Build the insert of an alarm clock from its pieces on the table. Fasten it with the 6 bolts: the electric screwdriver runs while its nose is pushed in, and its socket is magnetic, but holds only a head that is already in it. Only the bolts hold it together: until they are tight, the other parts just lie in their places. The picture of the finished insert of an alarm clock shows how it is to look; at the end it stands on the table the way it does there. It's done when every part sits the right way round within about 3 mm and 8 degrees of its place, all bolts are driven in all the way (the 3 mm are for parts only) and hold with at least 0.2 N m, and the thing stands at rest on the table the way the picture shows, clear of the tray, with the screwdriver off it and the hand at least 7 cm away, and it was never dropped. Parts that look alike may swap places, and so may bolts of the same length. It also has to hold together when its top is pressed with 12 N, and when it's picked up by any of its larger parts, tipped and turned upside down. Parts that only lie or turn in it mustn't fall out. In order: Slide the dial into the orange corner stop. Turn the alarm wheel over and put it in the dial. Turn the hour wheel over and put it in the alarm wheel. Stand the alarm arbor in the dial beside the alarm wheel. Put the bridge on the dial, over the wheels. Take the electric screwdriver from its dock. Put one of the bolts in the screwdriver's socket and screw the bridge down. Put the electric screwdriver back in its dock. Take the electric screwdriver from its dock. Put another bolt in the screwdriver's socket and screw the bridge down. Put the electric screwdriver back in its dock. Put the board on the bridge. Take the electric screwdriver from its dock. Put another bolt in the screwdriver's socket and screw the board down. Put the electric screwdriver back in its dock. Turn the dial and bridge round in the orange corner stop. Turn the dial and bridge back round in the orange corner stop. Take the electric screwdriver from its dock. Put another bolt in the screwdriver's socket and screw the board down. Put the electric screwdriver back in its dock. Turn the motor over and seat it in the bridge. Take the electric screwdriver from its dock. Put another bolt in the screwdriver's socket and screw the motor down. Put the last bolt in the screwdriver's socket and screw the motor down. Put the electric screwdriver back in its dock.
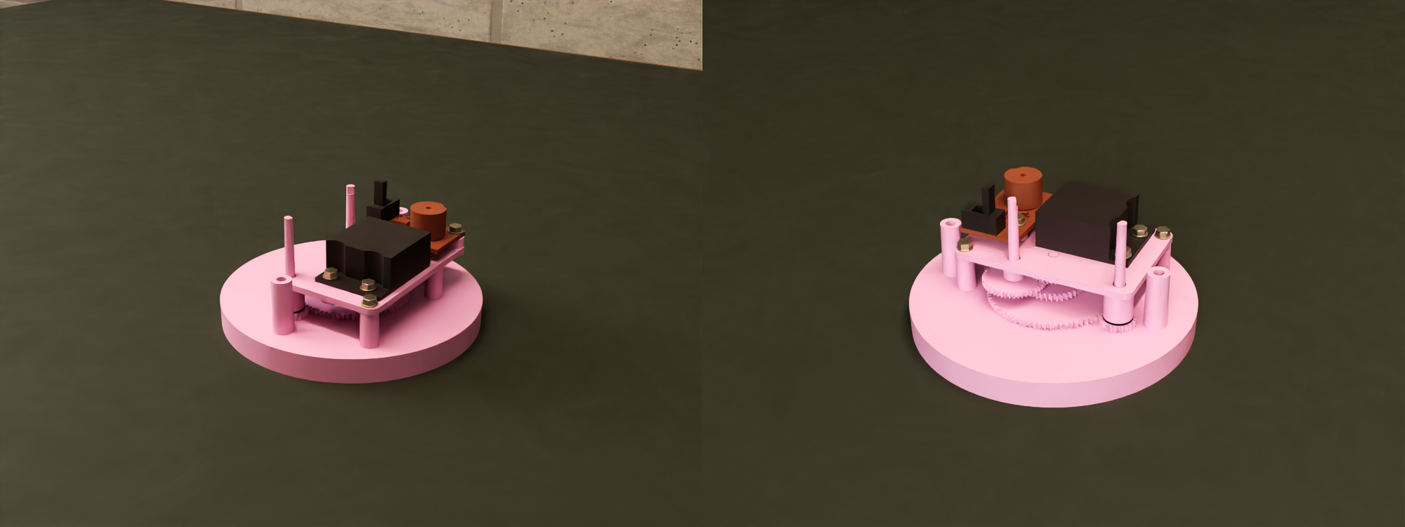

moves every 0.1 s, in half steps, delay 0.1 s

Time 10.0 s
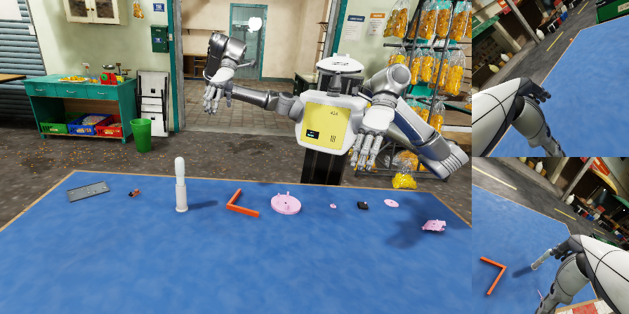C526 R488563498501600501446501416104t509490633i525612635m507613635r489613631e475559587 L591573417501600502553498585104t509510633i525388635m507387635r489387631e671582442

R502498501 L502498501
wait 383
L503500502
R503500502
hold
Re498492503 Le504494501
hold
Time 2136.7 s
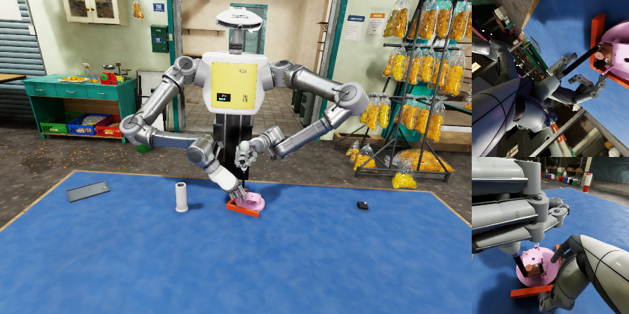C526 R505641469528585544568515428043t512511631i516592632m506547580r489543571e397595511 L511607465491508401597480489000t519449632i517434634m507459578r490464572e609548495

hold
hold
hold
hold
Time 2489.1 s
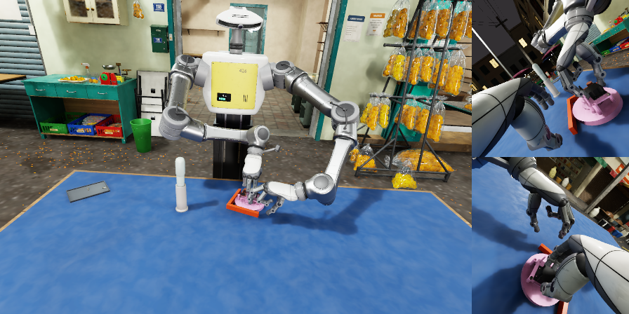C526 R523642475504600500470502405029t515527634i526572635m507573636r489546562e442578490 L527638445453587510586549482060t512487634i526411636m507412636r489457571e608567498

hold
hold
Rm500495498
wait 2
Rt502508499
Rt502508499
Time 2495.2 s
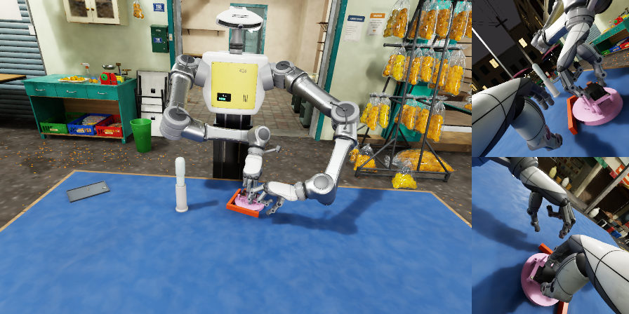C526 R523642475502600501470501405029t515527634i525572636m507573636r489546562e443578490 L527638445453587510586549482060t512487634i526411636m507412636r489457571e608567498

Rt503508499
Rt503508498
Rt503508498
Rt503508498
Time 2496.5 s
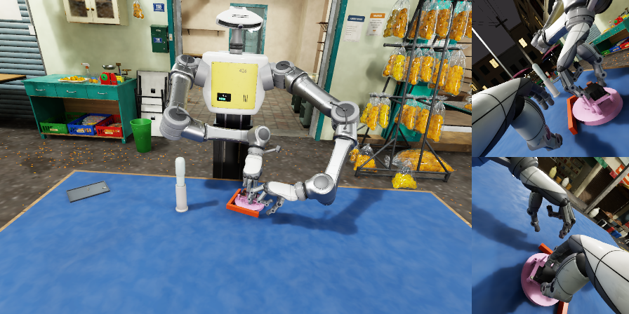C526 R523642475502600501470501405029t515527634i525572636m507572636r489546562e443578490 L527638445453587510586549482060t512487634i526411636m507412636r489457571e608567498

Rt503508499
Rt503508499
Rt503508499
Rt503508498
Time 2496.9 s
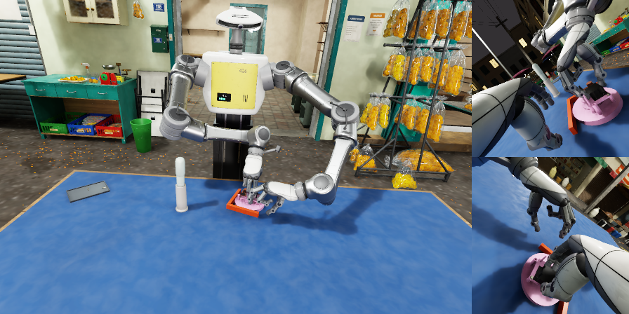C526 R523642475502600501470501405029t515527634i525572636m507572635r489546562e443578490 L527638445453587510586549482060t512487634i526411636m507412636r489457571e608567498

Rt503508498
Rt503508498
Rt503508499
Rt503508499
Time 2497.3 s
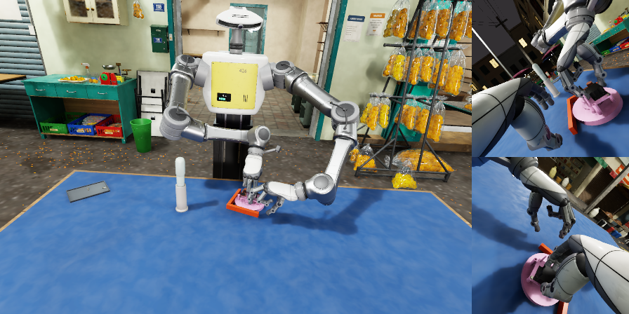C526 R523642475502600501470501405029t515527634i525572636m507572636r489546562e443578490 L527638445453587510586549482060t512487634i526411636m507412636r489457571e608567498

Rt503508499
Rt503508498
Rt503508498
Rt503508498
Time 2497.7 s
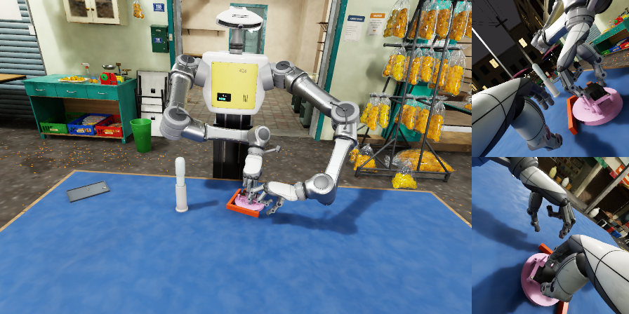C526 R523642475502600501470501405029t515527634i525572636m507572636r489546562e443578490 L527638445453587510586549482060t512487634i526411636m507412636r489457571e608567498

Rt503508499
Rt503508499
Rt503508499
Rt503508499
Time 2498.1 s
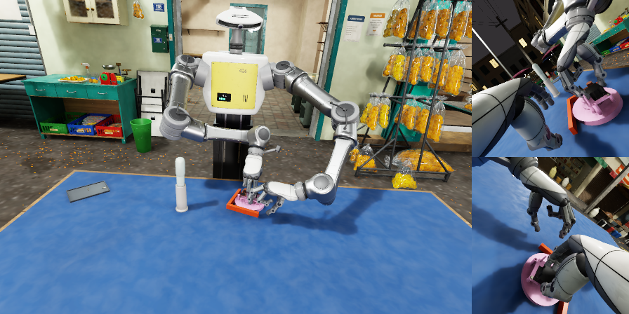C526 R523642475502600501470501405029t515527634i525572636m507572636r489546562e443578490 L527638445453587510586549482060t512487634i526411636m507412636r489457571e608567498

Rt503508498
Rt503508498
Rt503508498
Rt503508499
Rt503507499
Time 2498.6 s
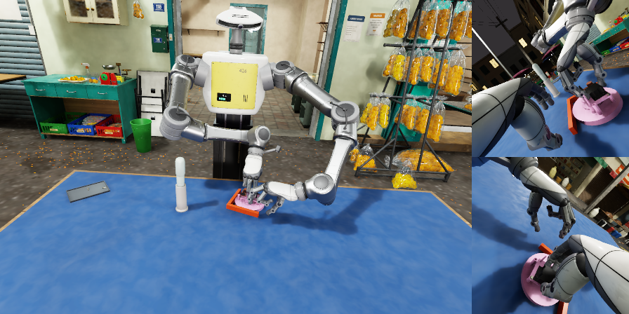C526 R523642475502600501470501405029t515527634i525572636m507572636r489546562e443578490 L527638445453587510586549482060t512487634i526411636m507412636r489457571e608567498

Rt503507499
Rt503508499
Rt503508499i500497499
Rt503508498
Rt503508498
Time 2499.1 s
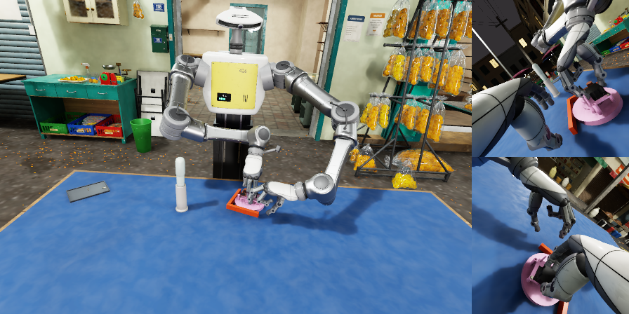C526 R523642475502600501470501405029t515527634i525572636m507572635r489546562e443578490 L527638445453587510586549482060t512487634i526411636m507412636r489457571e608567498

Rt503508498
Rt503507499
Rt503507499
Rt503507499
Rt503508499
Rt503508498
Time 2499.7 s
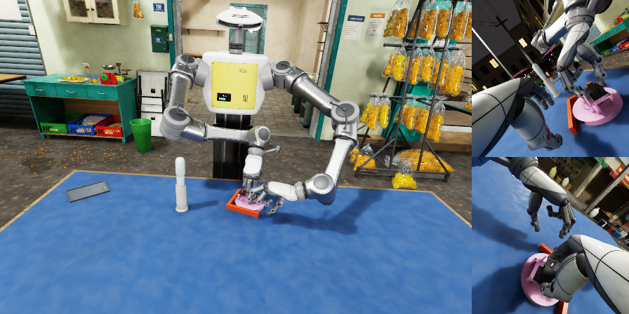C526 R523642475502600501470501405029t515527634i526572635m507572636r489546562e443578490 L527638445453587510586549482060t512487634i526411636m507412636r489457571e608567498

Rt503508498
Rt503507498
Rt503507499
Rt503507499m500495498
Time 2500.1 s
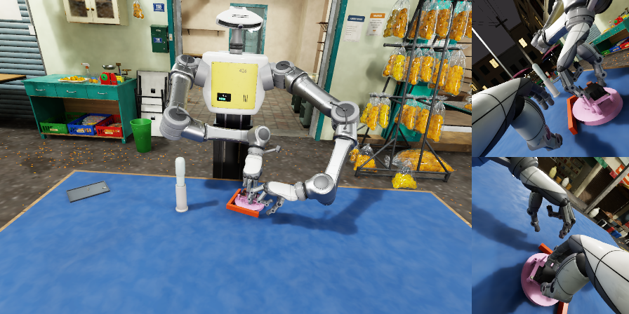C526 R523642475502600501470501405029t515527634i526572635m507572636r489546562e443578490 L527638445453587510586549482060t512487634i526411636m507412636r489457571e608567498

Rt503507499
Rt503508499
Rt503508499
Rt503508499
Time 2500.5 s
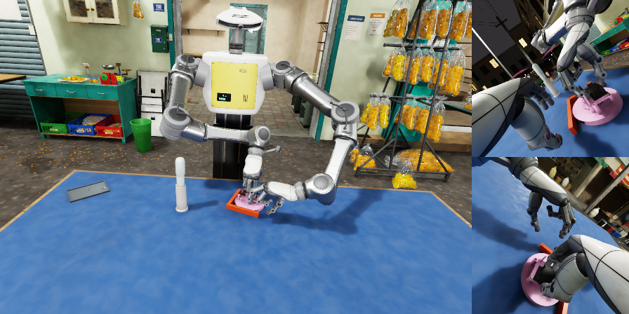C526 R523642475502600501470501405029t515527634i526572635m507572635r489546562e443578490 L527638445453587510586549482060t512487634i526411636m507412636r489457571e608567498

Rt503508499
Rt503508499
Rt503508499
Rt503508499
Rt503508498
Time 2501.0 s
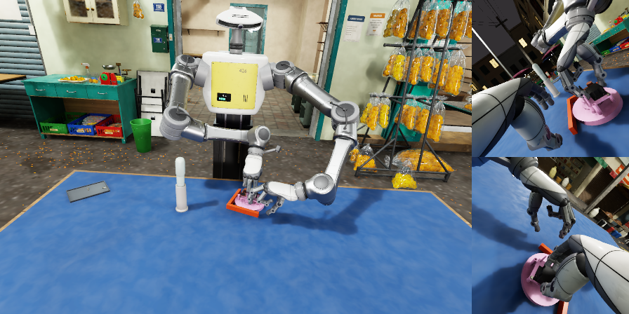C526 R523642475502600501470501405029t515527634i526572635m507572635r489546562e443578490 L527638445453587510586549482060t512487634i526411636m507412636r489457571e608567498

Rt503508498
Rt503508498
Rt503508499
Rt503508499
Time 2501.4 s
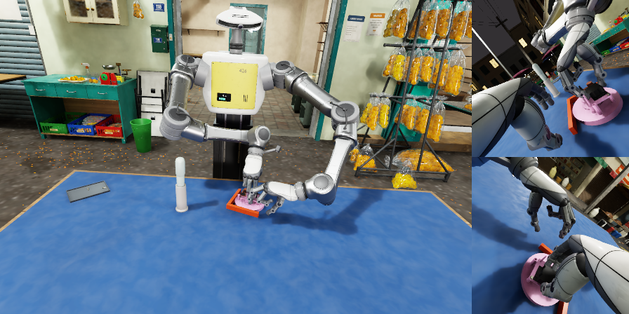C526 R523642475502600501470501405029t515527634i526572635m507572635r489546562e443578490 L527638445453587510586549482060t512487634i526411636m507412636r489457571e608567498

Rt503508499
Rt503508499
Rt503508498
Rt503508498
Rt503508498
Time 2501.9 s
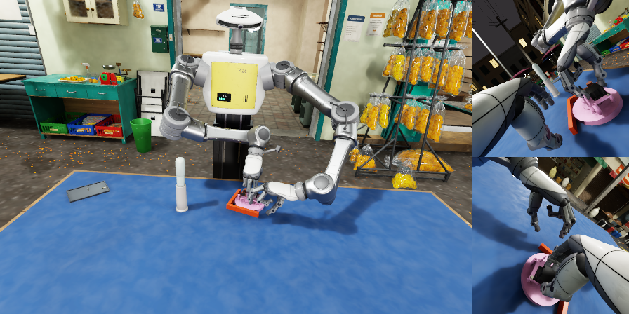C526 R523642475502600501470501405029t515527634i526572635m507572635r489546562e443578490 L527638445453587510586549482060t512487634i526411636m507412636r489457571e608567498

Rt503508499
Rt503508499
Rt503508499
Rt503508499
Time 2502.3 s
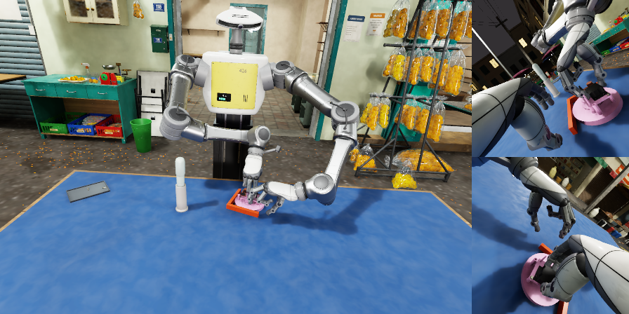C526 R523642475502600501470501405029t515527634i526572635m507572635r489546562e443578490 L527638445453587510586549482060t512487634i526411636m507412636r489457571e608567498

Rt503508499
Rt503508498
Rt503508498
Rt503508498
Rt503508499
Rt503508499
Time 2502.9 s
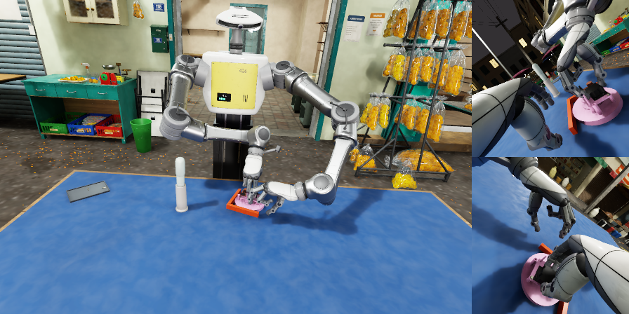C526 R523642475502600501470501405029t515527634i526572635m507572635r489546562e443578490 L527638445453587510586549482060t512487634i526411636m507412636r489457571e608567498

Rt503508499
Rt503508499m499496499
Rt503508499
Rt503508498
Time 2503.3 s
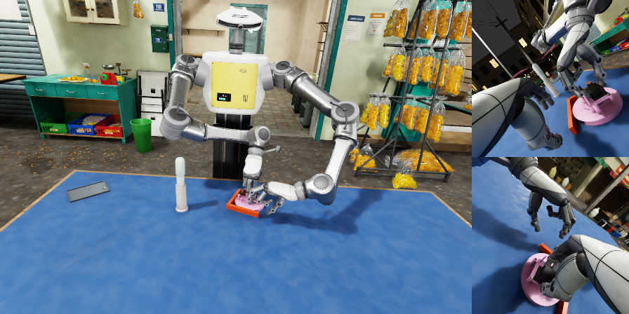C526 R523642475502600501470501405029t515527634i526572635m507572635r489546562e443578490 L527638445453587510586549482060t512487634i526411636m507412636r489457571e608567498

Rt503508498
Rt503508498
Rt503508498
Rt503508498
